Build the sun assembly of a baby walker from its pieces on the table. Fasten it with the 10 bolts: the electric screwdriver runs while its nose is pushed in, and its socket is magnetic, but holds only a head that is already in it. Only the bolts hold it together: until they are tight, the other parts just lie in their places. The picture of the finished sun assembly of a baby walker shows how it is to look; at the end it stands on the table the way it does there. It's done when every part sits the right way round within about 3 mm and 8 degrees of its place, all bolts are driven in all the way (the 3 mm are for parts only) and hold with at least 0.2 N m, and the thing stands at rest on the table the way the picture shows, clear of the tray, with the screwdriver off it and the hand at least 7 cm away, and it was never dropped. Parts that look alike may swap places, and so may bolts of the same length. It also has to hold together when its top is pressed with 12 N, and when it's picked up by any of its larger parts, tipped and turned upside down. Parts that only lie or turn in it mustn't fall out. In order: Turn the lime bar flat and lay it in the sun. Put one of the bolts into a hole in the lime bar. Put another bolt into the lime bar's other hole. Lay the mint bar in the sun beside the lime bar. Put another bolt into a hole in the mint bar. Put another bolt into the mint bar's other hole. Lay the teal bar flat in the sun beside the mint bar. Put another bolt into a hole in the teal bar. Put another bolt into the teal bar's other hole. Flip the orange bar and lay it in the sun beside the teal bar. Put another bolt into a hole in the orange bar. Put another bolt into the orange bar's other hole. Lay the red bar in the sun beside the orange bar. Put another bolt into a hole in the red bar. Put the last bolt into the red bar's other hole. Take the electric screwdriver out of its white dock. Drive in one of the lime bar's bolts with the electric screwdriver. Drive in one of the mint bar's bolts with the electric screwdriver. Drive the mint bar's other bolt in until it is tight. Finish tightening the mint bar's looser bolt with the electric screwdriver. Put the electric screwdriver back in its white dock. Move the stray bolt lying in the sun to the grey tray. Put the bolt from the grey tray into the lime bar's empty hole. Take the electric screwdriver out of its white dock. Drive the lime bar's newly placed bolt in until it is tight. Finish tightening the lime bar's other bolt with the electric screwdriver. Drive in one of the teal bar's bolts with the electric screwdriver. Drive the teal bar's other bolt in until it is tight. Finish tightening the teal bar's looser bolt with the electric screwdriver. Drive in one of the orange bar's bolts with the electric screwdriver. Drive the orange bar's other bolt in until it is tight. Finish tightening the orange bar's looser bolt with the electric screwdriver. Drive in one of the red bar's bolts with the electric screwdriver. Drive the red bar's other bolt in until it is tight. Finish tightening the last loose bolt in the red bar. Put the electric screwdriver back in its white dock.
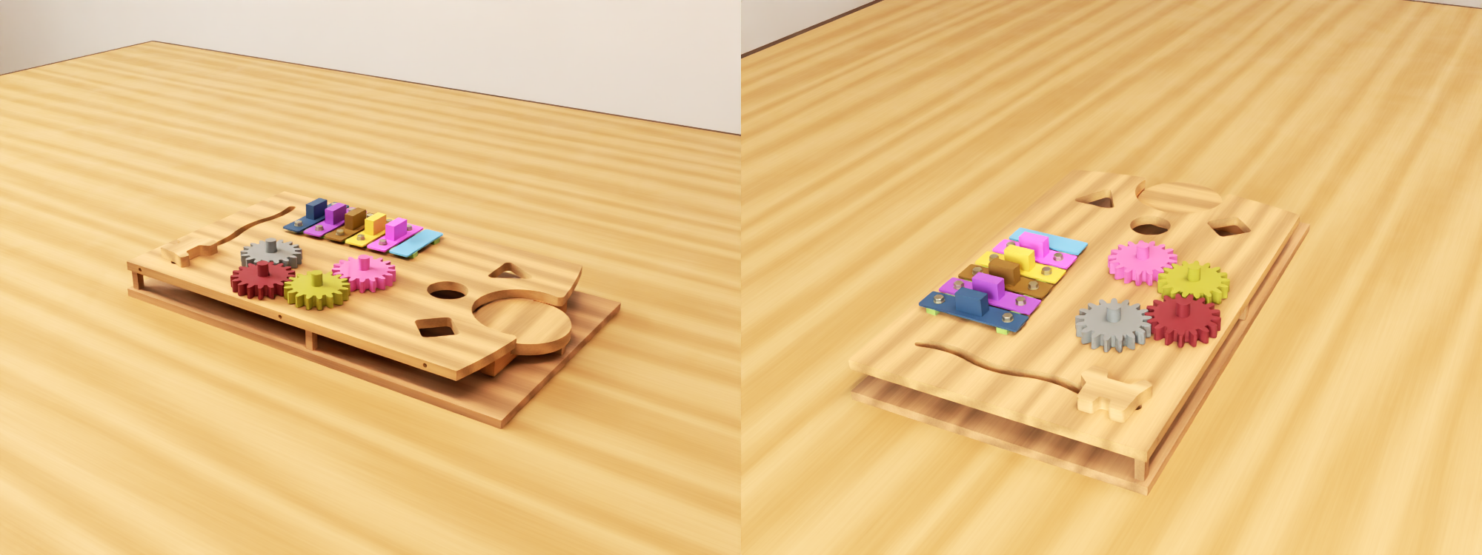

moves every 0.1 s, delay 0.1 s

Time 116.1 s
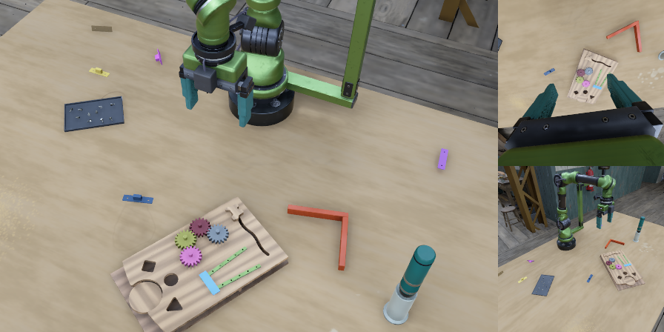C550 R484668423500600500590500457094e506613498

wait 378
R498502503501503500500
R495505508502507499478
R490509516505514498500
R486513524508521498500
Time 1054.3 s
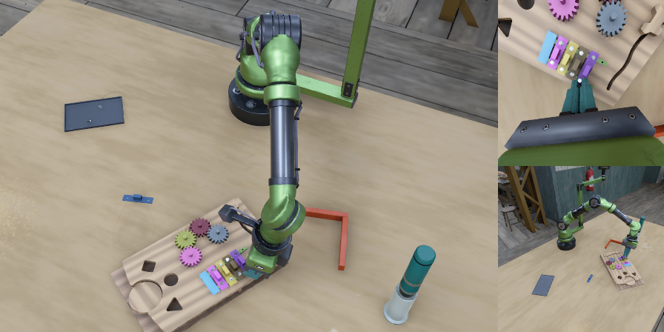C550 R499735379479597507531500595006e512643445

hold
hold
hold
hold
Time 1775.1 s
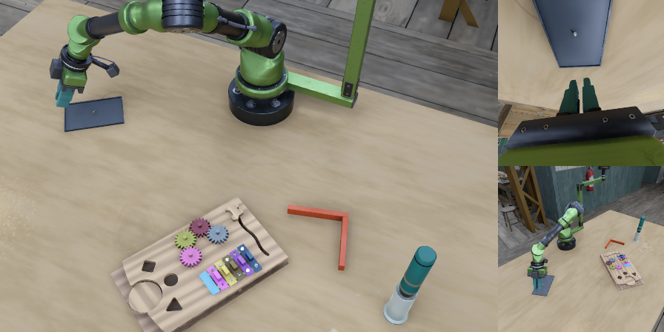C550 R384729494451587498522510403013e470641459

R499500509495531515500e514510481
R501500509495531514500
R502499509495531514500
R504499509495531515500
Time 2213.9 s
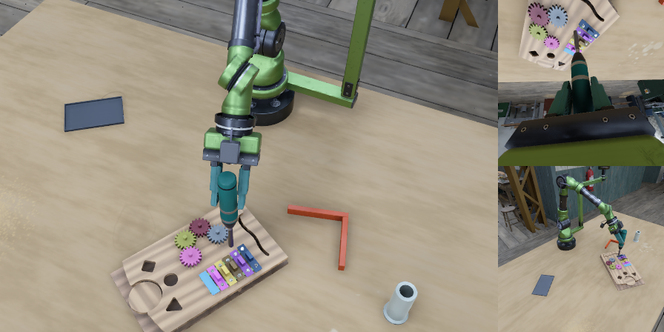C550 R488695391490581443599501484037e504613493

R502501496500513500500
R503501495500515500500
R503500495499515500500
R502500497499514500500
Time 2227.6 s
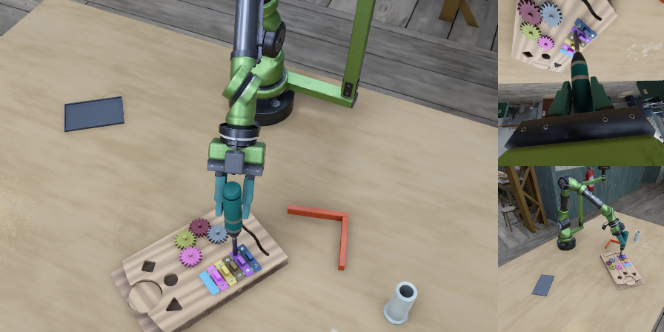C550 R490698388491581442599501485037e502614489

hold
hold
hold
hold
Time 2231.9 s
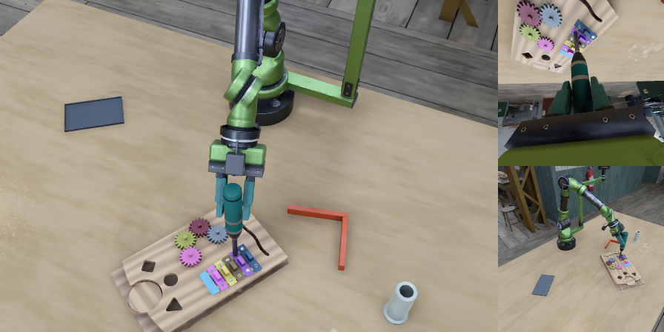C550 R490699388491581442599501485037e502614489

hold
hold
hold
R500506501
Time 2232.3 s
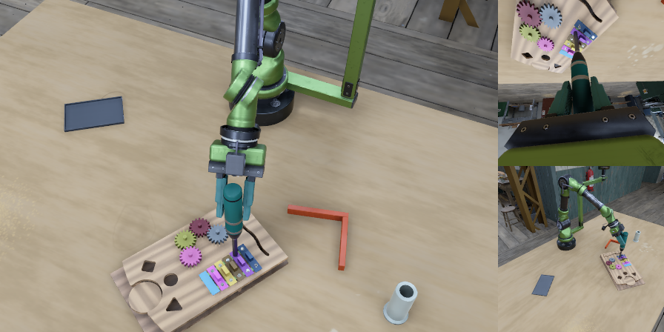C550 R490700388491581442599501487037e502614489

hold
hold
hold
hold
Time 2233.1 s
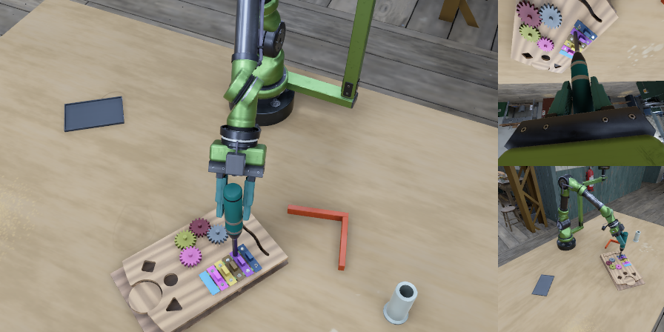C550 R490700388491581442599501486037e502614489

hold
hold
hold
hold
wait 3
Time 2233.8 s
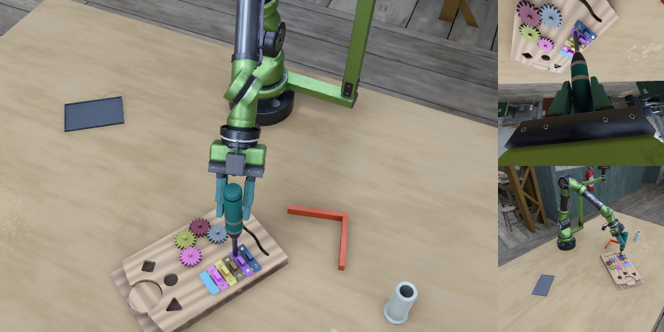C550 R490700388491581442599501486037e502614489

hold
hold
hold
hold
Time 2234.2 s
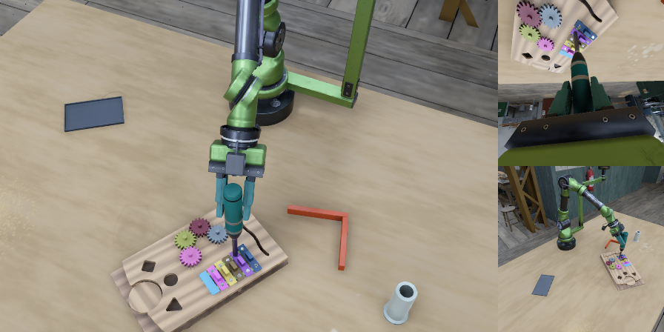C550 R490700388491581442599501486037e502614489

hold
hold
hold
hold
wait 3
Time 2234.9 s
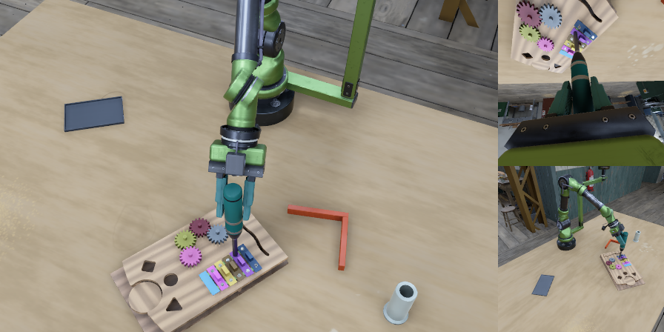C550 R490700388491581442599501486037e502614489

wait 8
R498503500501500499500
R496501500501500497500
R492500501500500493500
R488501502499500490500
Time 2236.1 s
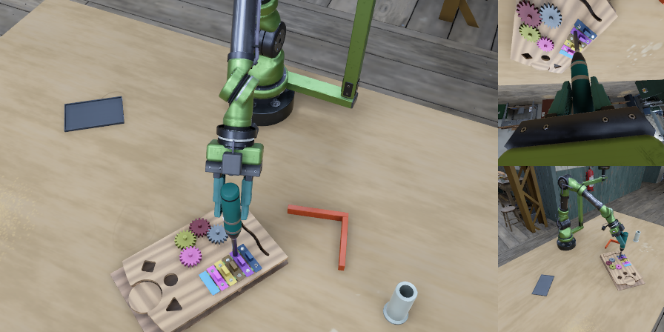C550 R489699388492581442599499486037e502614489

R485502502499500489500
R484504502499500489500
R484505502499500488500
R484506502499500489500
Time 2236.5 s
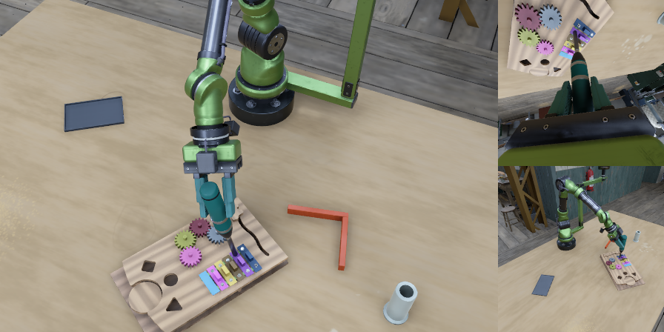C550 R483700389508579440597480487037e495615490

R485507502499500489500
R486506502499501490500e474507500
R491505502499501494500
R495503501500500498500
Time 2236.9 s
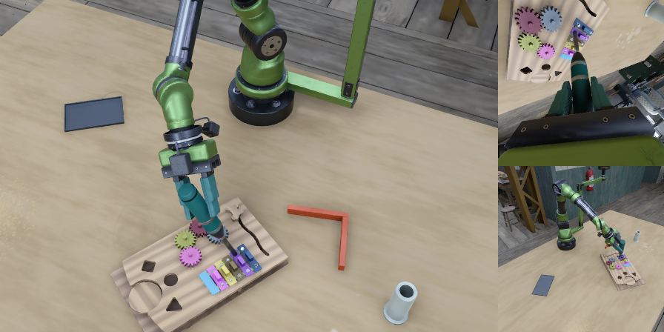C550 R477701390521576438592464487037e484618490

R498502500500499500500
R500501500
R500500499500500501500
R500499499
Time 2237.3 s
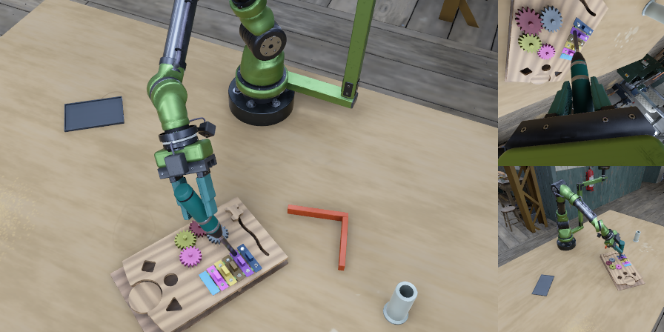C550 R476702390523574437591461487037e482619490

R500498499
R500497500
R499494500
R500492499
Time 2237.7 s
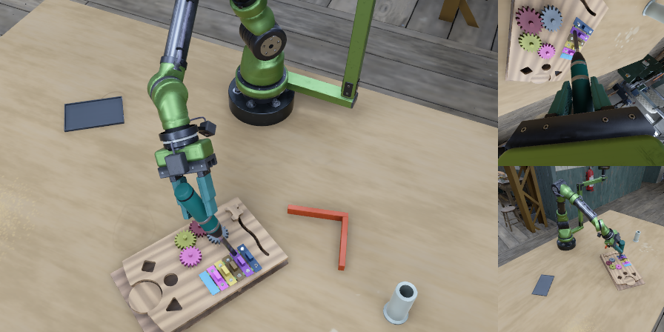C550 R476701390523575438591461487037e482618490

R505488498500500504500
R511486497501500508500
R517489494502500512500
R522493491502500515500
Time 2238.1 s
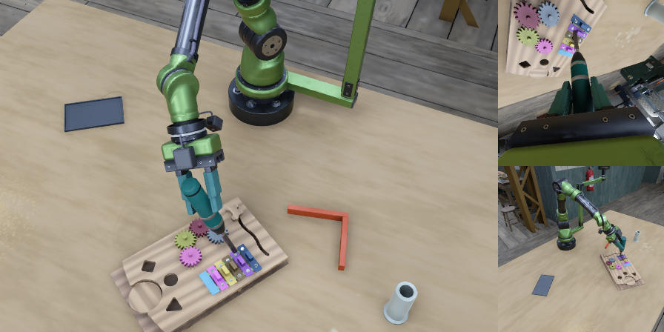C550 R479696389516577439594470487037e488616491

R526495489502500516500
R527497488502500516500
R524499488502501513500
R520500490501501510500
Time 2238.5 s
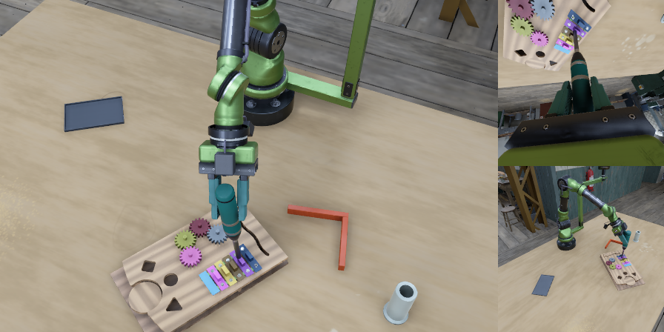C550 R490695384497581442599494486037e498615488

R511501494500500506500
hold
R500499500
hold
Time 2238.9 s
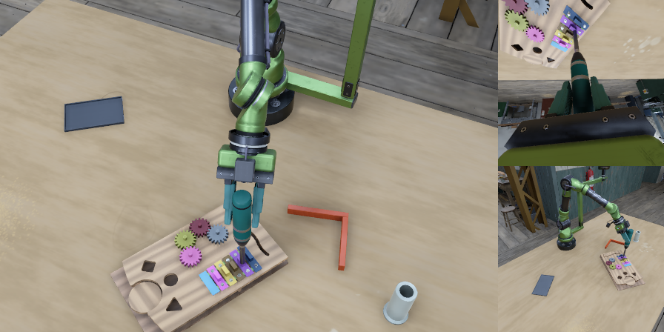C550 R494695381491581443599501486037e501616485

hold
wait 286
R502499498
R506500494
R507502493
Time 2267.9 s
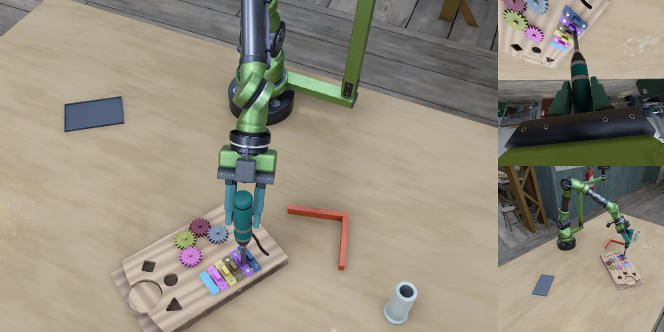C550 R495695381491581443599501486037e501616485

R505503494
R503503496
R501502498
R500502500
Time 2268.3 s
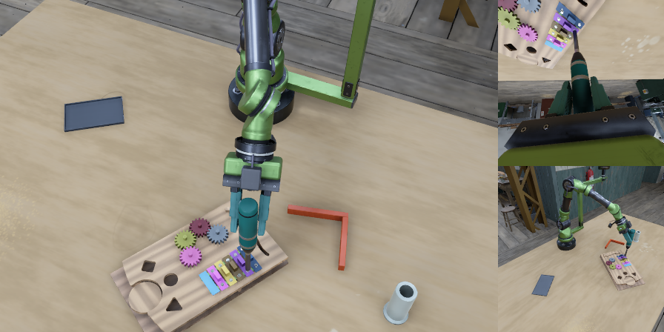C550 R497697378491581443599501486037e501617482

R500502500
R500502500
R500502500
R500504501500500500500
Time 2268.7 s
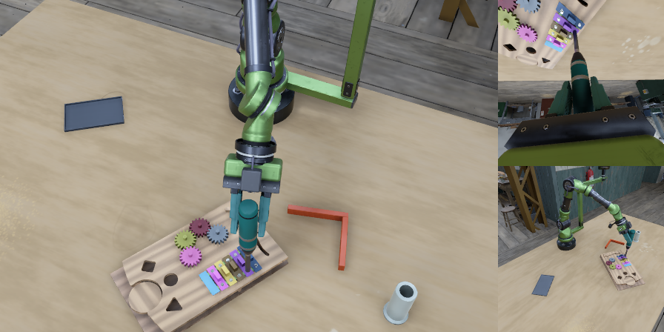C550 R497698378491581443599501486037e501617481

R500505501
R500506501
R500506501
R500506501
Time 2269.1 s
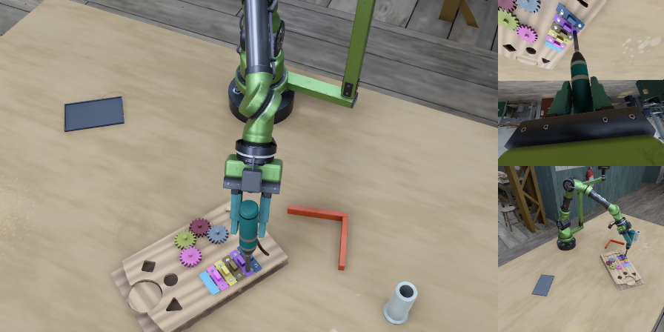C550 R497699378490581442599502486037e501617481

R500506501
hold
hold
R500505501
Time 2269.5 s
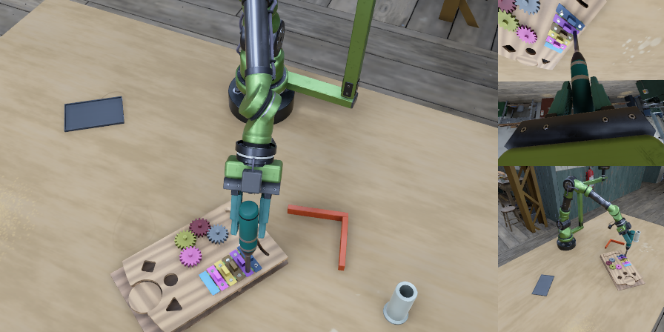C550 R497699378491581442599501486037e501617481

R500506502
hold
hold
hold
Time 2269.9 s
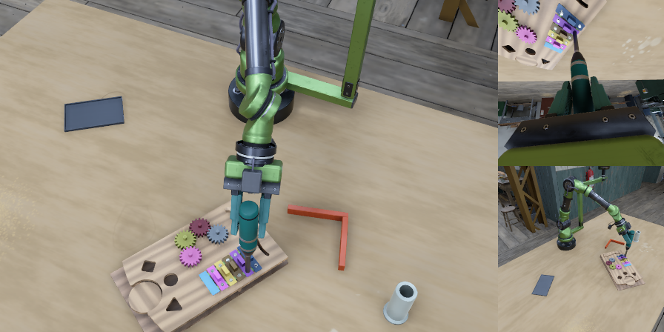C550 R497699379490581442599501486037e501617481

hold
hold
R500505501
hold
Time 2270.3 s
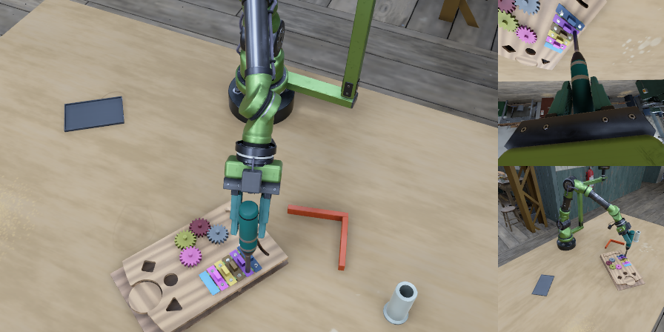C550 R497699379491581442599502486037e501617481

hold
hold
hold
hold
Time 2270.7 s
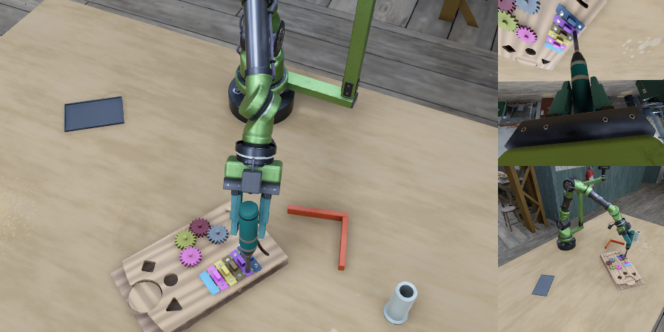C550 R497699378490581442599501486037e501617481

hold
hold
hold
hold
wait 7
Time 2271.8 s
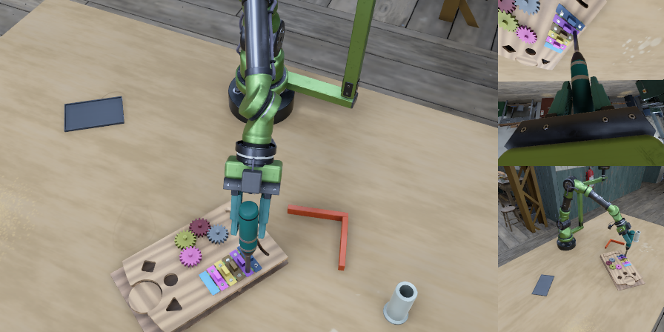C550 R497699378490581442599501486037e501617481

hold
hold
hold
hold
hold
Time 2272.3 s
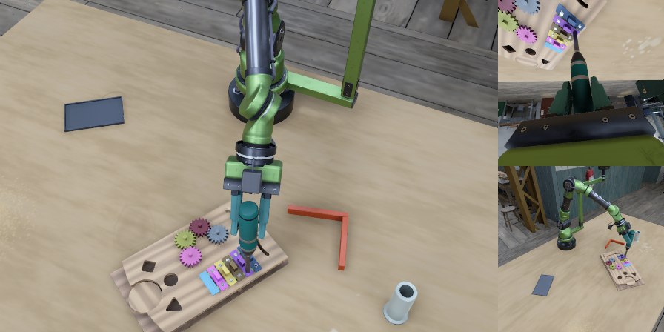C550 R497699378490581442599501486037e501617481

hold
hold
hold
hold
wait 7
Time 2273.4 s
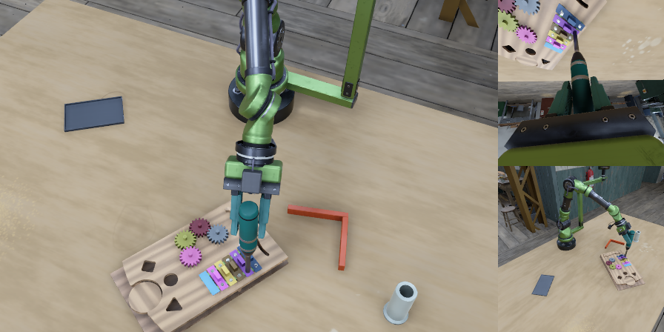C550 R497699378490581442599501486037e501617481

hold
hold
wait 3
R501504501
R502501500501500502500
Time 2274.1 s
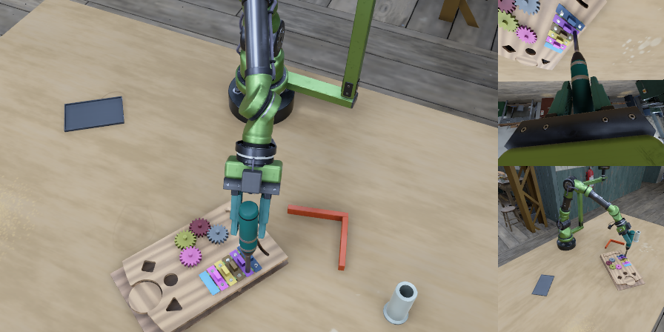C550 R497699378490581442599501486037e501617481

R507500499502500505500
R511501499502501508500
R514503499502500510500
R515504499503500511500
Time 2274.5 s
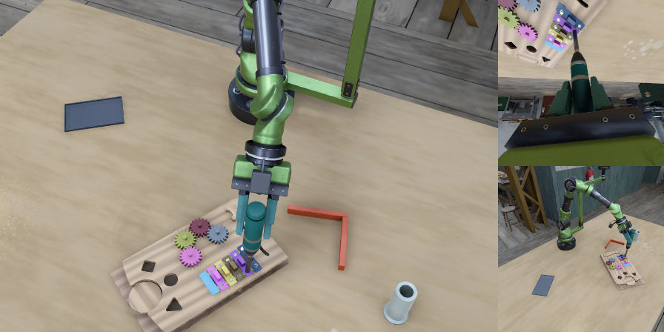C550 R500699378484581443598510485037e505617480

R514505498503500511500
R514506498503500511500
R514506498502500511500
R514506498502500511500
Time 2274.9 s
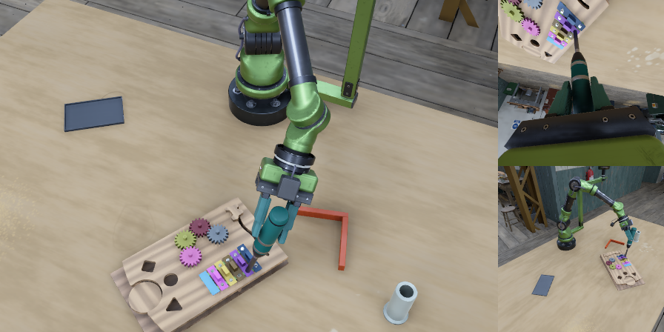C550 R506700377469578446595528486037e511619475

R511505498502500508500
R506504499501500504500
R502503500
R501502500
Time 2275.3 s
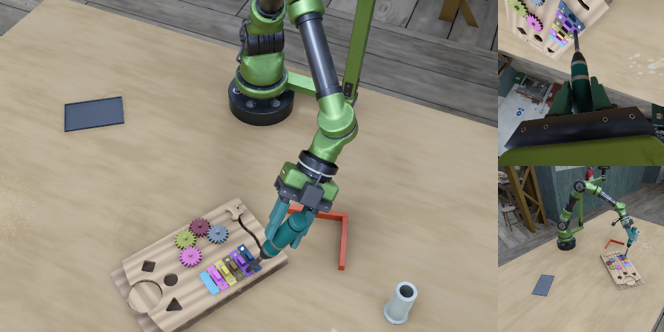C550 R511701376458574448590541486037e515621471

R500500500
R501499500
R501498500
R501497500
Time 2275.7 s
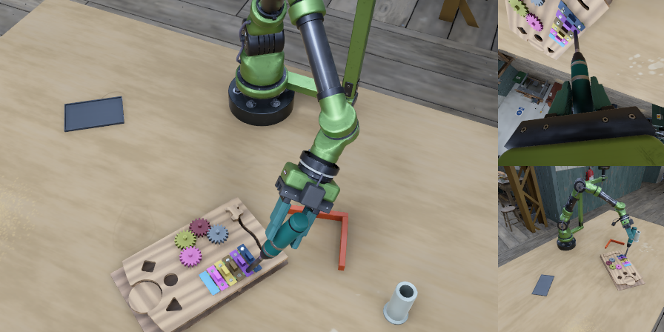C550 R511701376458574448590541486037e515621471

R500495500
R500493500
R497489501500500498500
R492486503499500494500
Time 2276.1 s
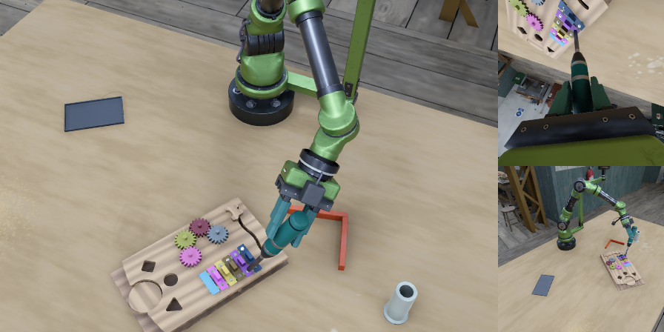C550 R511700376459575448591540487037e515621472

R487487505498499489500
R483491508498500486500
R482493510498500484500
R483496512497500484500
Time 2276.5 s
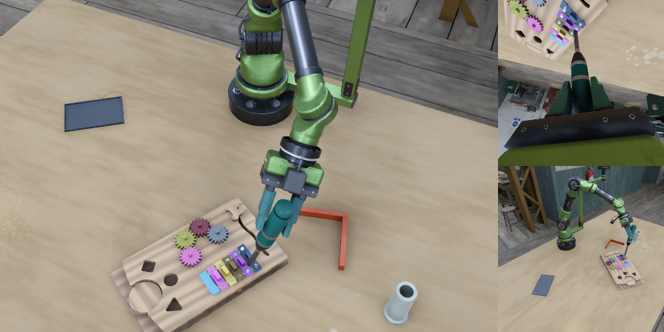C550 R507695378469579447595528486037e510617479

R485499511497500486500
R488501510498500488500
R492501507499500493500
hold
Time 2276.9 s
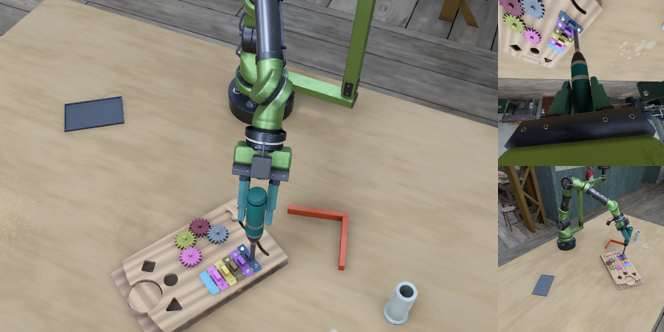C550 R500694382488581443599505486037e505615486

hold
hold
R499499500500500499500
hold
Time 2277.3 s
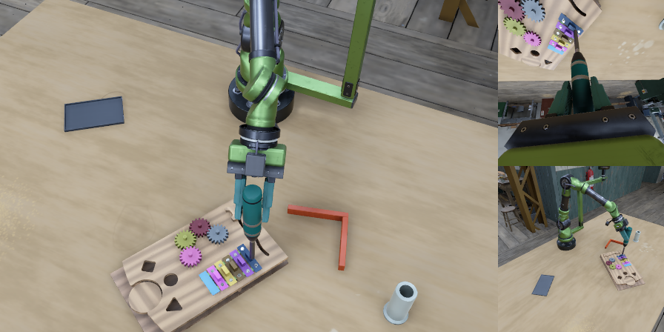C550 R499695384491581443599501486037e504615487

R500499500
hold
hold
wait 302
R500499499500502500500
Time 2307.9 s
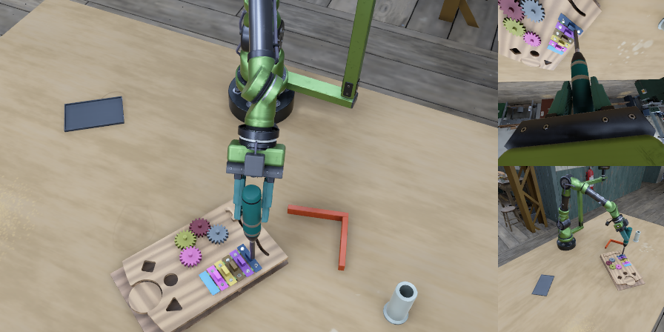C550 R498695384491582443599500486037e504615487

R501499499500504500500
R502500498500507500500
R502501497500511501500
R503500497500515501500
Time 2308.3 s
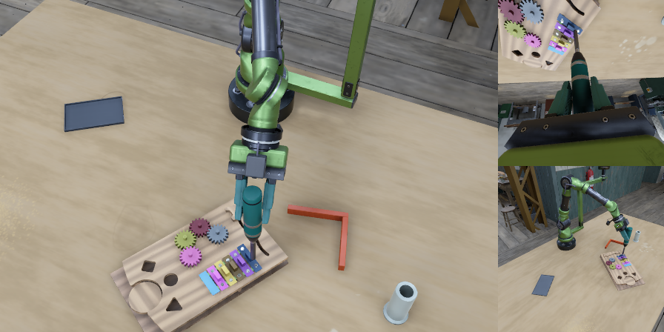C550 R499695383488582444598500480037e505615486

R503499496499516500500
R502500496499515500500
R501501497499513501500
R501502499500510500500
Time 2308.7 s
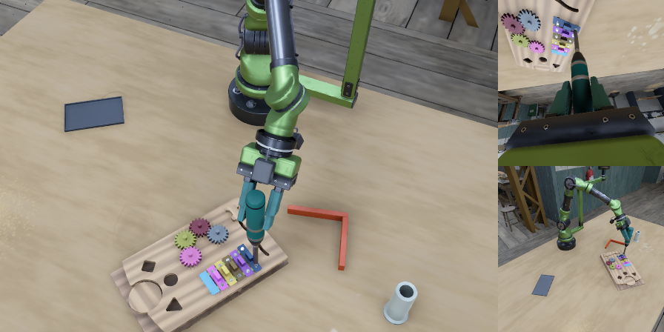C550 R500695381475581448591501458037e508616482

R501502500500507500500
R500501501500504500500
R500501501500502500500
R499501501
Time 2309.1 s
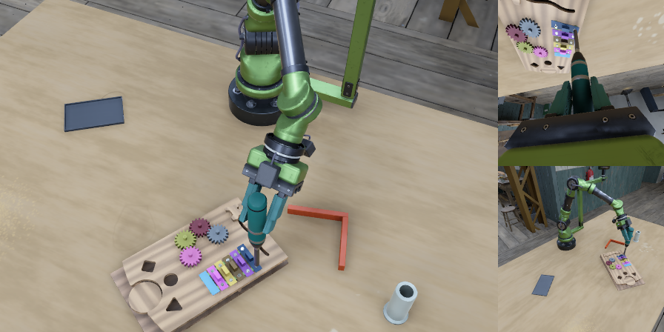C550 R500696381469581451585501448037e510617479

R500501500
R500501500
hold
R501501502498495500500
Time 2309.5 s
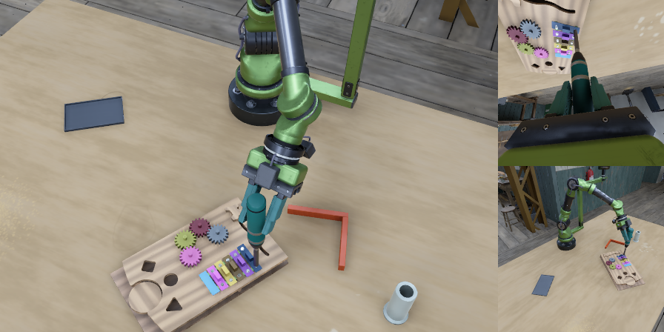C550 R500697381468581451585501447037e510617479

R501500504497487500500
R500500505496483500500
R500500505496482500500
R500500505497482500500
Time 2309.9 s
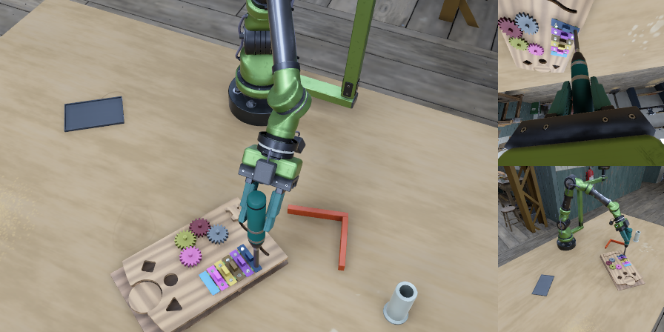C550 R500698382477579443592499462037e508616484

R500500506497482500500
R500500506496484501500
R501500505497485501500
R501500504498485501500
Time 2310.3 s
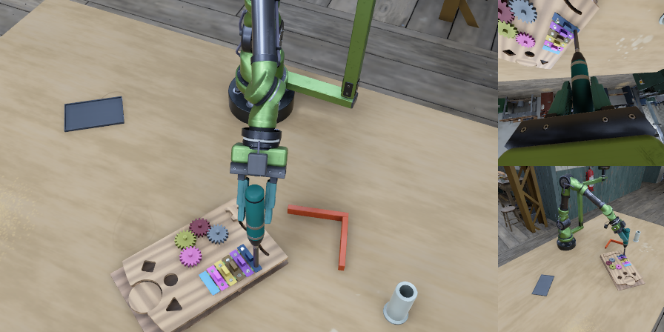C550 R500698385493574434599498488037e505614489

R500500502499484502500
R500501501500483503500
R500500501500483502500
R500500501500482503500
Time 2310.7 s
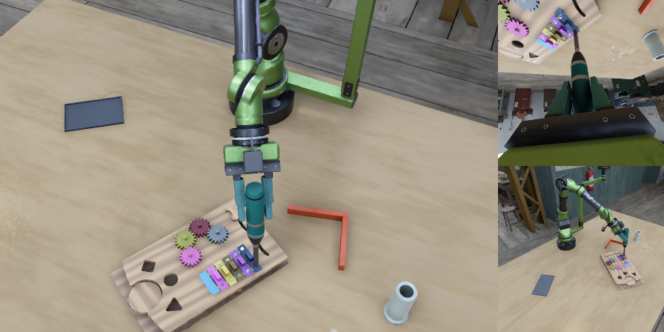C550 R500698385507573432599501512037e497615491

R501500501500482503500e475506498
R501500501500482503500
R500500501500482503500
R500500501500484502500
